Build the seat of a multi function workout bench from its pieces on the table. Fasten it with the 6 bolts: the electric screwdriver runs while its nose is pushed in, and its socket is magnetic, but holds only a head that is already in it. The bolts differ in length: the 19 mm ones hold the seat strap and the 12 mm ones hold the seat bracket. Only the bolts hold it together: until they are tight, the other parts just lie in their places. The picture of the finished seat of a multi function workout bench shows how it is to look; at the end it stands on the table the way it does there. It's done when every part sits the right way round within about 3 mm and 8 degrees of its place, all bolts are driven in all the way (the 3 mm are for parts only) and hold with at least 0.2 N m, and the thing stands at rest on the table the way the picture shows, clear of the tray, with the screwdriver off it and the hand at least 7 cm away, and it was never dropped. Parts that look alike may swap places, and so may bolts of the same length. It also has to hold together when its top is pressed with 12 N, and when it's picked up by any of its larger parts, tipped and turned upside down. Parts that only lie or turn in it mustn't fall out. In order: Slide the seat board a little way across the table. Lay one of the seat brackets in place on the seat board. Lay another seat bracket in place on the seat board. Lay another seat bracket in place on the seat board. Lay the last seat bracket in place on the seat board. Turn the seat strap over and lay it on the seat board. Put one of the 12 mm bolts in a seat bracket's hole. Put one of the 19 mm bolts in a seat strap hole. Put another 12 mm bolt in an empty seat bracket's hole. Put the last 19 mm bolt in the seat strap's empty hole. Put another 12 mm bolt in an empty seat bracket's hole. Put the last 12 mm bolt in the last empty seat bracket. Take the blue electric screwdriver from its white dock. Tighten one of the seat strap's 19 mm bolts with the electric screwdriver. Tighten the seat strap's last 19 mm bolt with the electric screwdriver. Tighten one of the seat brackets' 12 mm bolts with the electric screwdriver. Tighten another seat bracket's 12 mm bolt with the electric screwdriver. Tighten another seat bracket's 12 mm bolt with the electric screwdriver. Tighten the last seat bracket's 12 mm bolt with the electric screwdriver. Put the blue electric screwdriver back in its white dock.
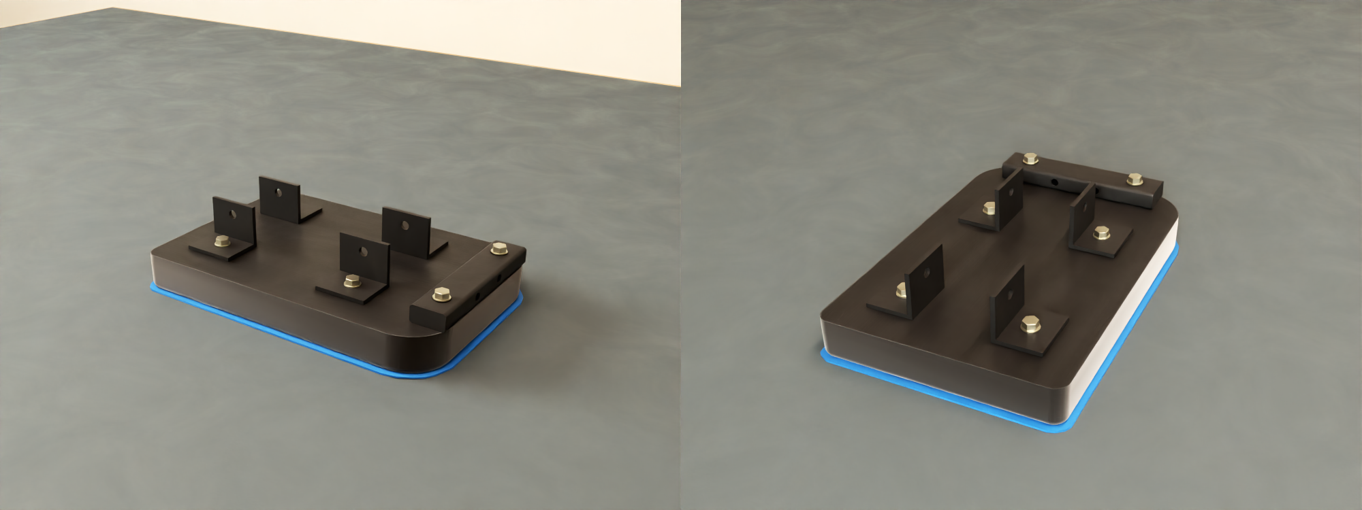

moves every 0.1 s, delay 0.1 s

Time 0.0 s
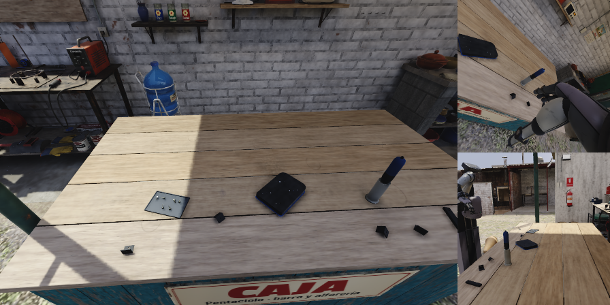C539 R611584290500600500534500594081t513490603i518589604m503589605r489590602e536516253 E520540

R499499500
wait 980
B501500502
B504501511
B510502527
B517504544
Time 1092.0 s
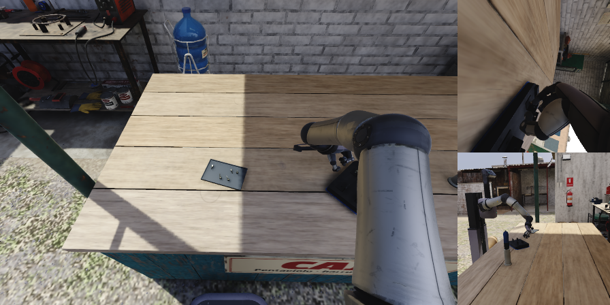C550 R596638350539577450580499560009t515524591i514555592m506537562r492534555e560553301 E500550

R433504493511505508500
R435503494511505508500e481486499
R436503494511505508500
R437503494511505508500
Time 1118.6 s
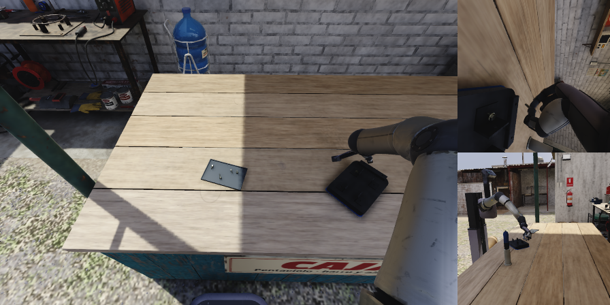C550 R624635358557579478536500593000t514534590i516545591m506538555r492535549e575549292 E500550

hold
Rt500502499
Ri501496498
hold
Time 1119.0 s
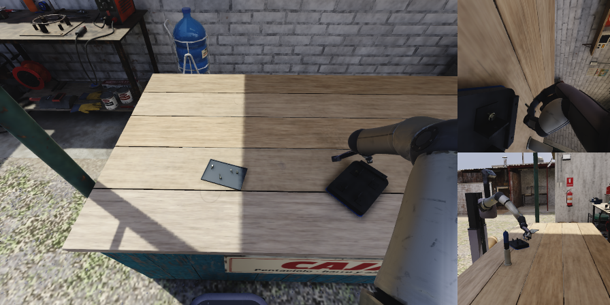C550 R624635358557579478536500593000t515533591i516545591m506538555r492535549e575549292 E500550

hold
hold
hold
hold
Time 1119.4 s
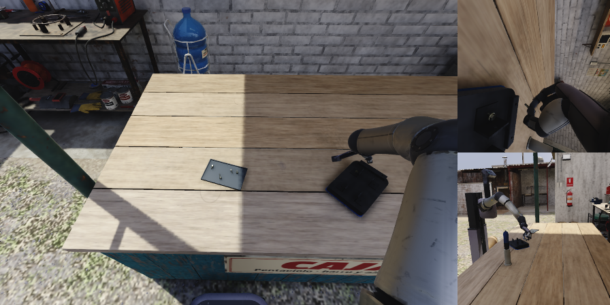C550 R624635358557579478536500593000t515533591i516545591m506538555r492535549e575549292 E500550

hold
hold
hold
Rt500503498
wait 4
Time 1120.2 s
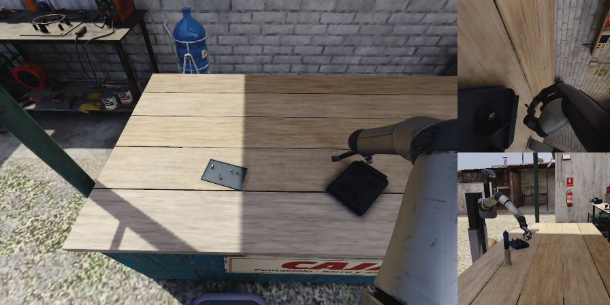C550 R624635358557579478536500593000t515533591i516545591m506538555r492535549e575549292 E500550

hold
hold
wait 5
Ri500497498
hold
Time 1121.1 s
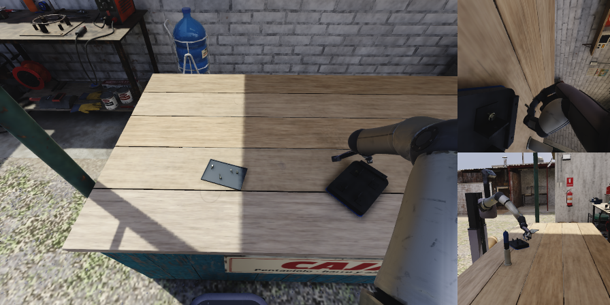C550 R624635358557579478536500593000t515533590i516545591m506538555r492535549e575549292 E500550

hold
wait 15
Rt501504498
hold
hold
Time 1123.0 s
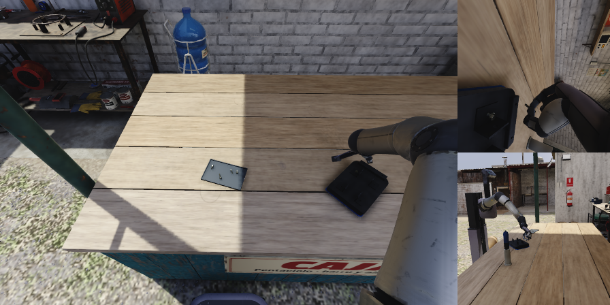C550 R624635358557579478536500593000t515533590i516545591m506538555r492535549e575549292 E500550

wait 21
Rt500504498
hold
hold
hold
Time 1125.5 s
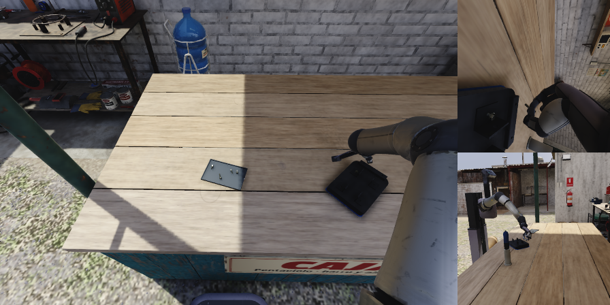C550 R624635358557579478536500593000t515533590i516545591m506538555r492535549e575549292 E500550

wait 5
Ri500498499
hold
hold
hold
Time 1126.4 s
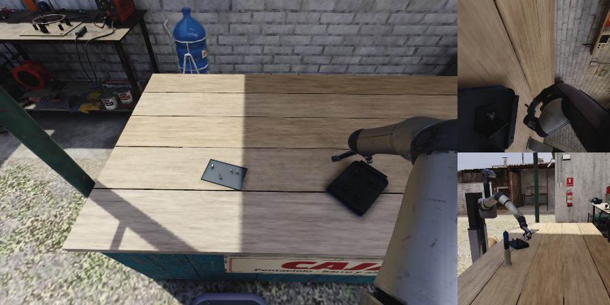C550 R624635358557579478536500593000t515533590i516545591m506538555r492535549e575549292 E500550

hold
hold
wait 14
R500501499499500497500t501504498i501497498
R500504499496500491500m500500499
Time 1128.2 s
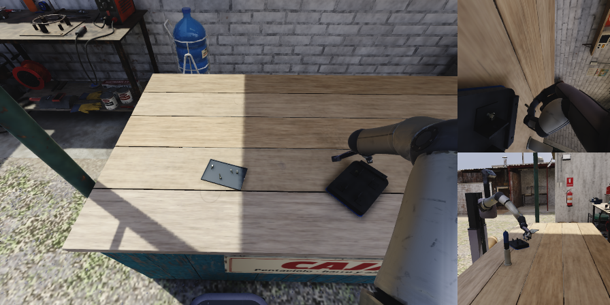C550 R624635358557579478536500593000t515533590i516545591m506538555r492535549e575549292 E500550

R500507500495500486500i501496498r500501499e488514513
R499508500494500485500
R499507500495499487500
R499505499496499490500
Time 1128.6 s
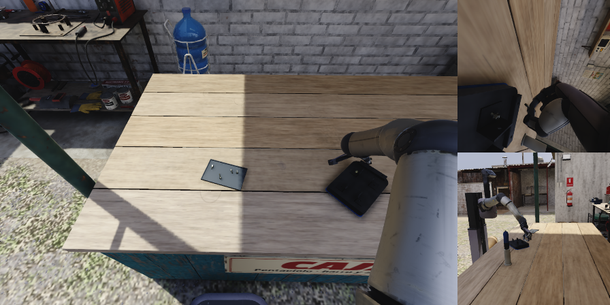C550 R625637358566571474536500593000t515533590i516545591m506538554r492536548e572552295 E500550

R499504498498500492500t500505497
R498503498498500495500m500500499
R499501499499500496500
hold
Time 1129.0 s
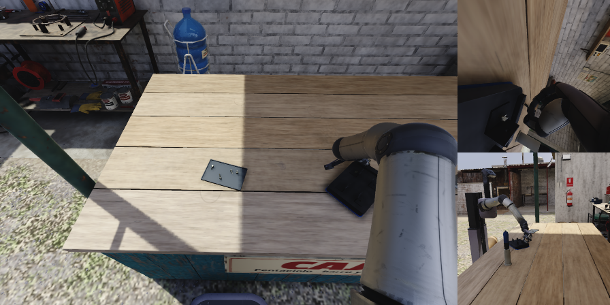C550 R625639357573562472536500593000t515533590i516545591m506538554r492536548e568556298 E500550

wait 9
R499499499
hold
hold
R499500499
hold
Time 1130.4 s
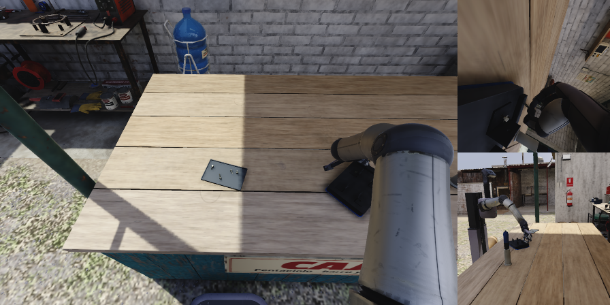C550 R625639357574561472536500593000t515533590i516545591m506538553r492536548e568556298 E500550

hold
R499500499
hold
R499500500
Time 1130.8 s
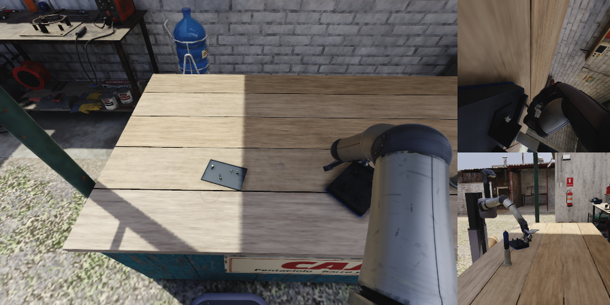C550 R625639357574561472536500593000t515533590i516545591m506538553r492536548e568556299 E500550

R499500500499500499500i500497498
R499500500499500497500
R499500499498500494500
R500499499497500492500
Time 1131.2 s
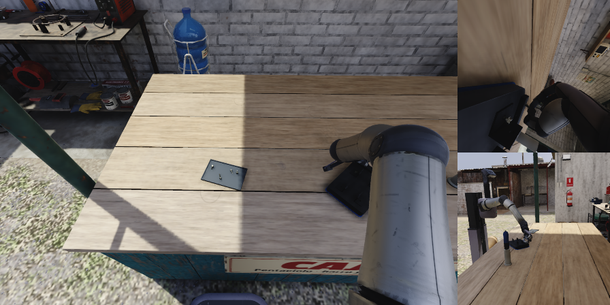C550 R625640358575560472535500593000t515534590i516545591m506538553r492536548e568557299 E500550

R500500499497500491500
R500500499497500491500t501504498
R498500499497500491500
R498500500497500492500
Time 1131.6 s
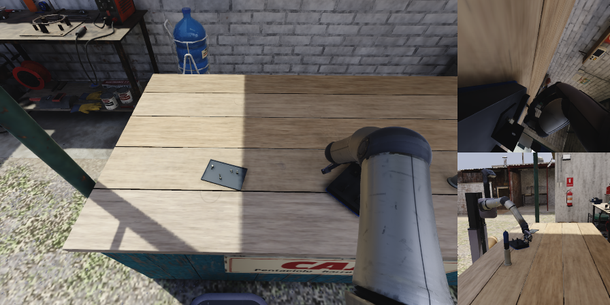C550 R625640357581550469535500594000t515534590i516545591m506538553r492536548e564561301 E500550

R497500500497500493500
R498501500498500495500
R498500500
R498501500
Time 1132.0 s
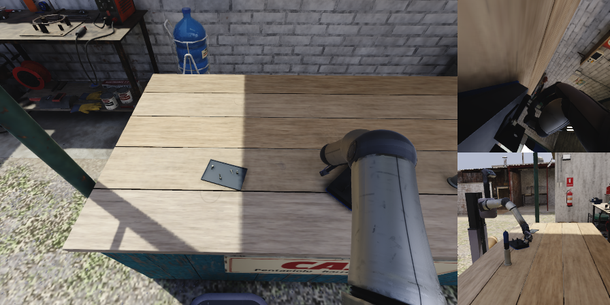C550 R625640358584544468535500594000t515534590i516545591m506538553r492536548e563563302 E500550

hold
R497501500
hold
hold
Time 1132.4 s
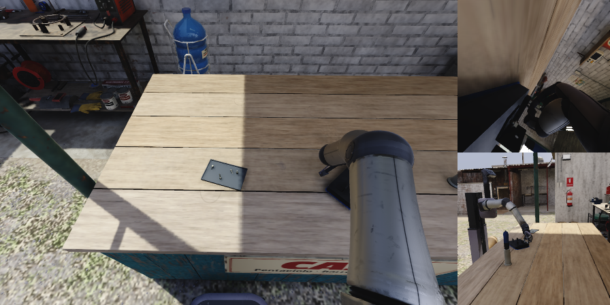C550 R625640358584544468535500594000t515534590i516545591m506538553r492536548e562563302 E500550

hold
R499499499
hold
hold
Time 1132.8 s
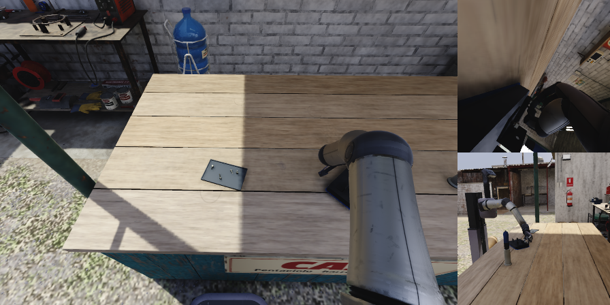C550 R624640358584544468535500594000t515534590i516545591m506538553r492536548e562564302 E500550

hold
hold
hold
hold
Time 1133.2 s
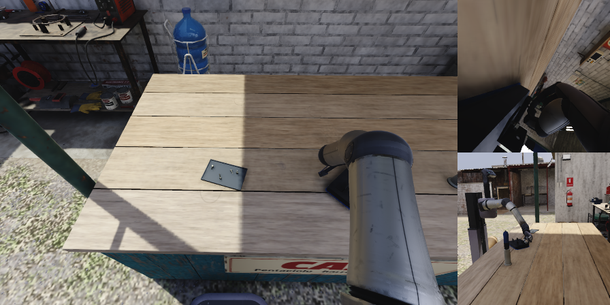C550 R624641358584544468535500594000t515534590i516545591m506538553r492536548e562564302 E500550

hold
hold
R499499500
hold
Rt501505497
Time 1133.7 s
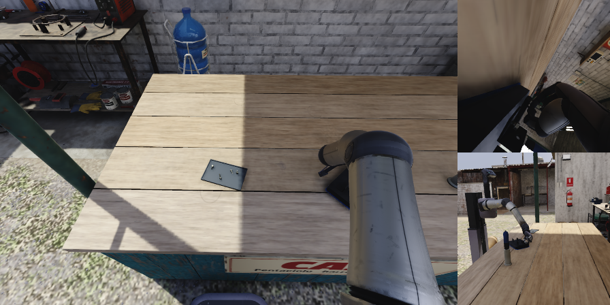C550 R624641358584544468535500593000t515534590i516545591m506538553r492536548e562564302 E500550

R499500499
hold
hold
hold
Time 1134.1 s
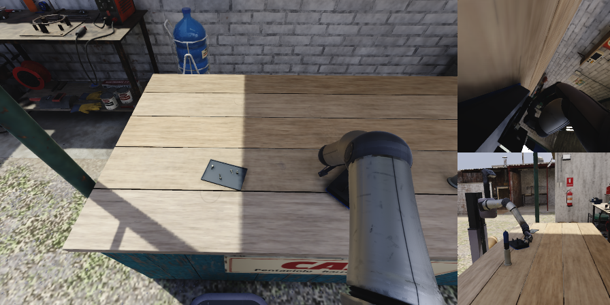C550 R624641358584544468535500594000t515534590i516545591m506538553r492536548e562564302 E500550

hold
hold
hold
hold
hold
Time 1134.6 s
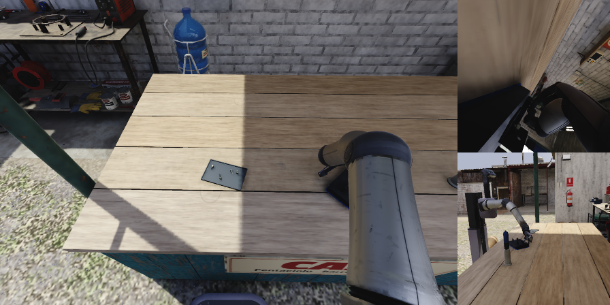C550 R624641358584544468535500594000t515534590i516545591m506538553r492536548e562564302 E500550

hold
hold
hold
hold
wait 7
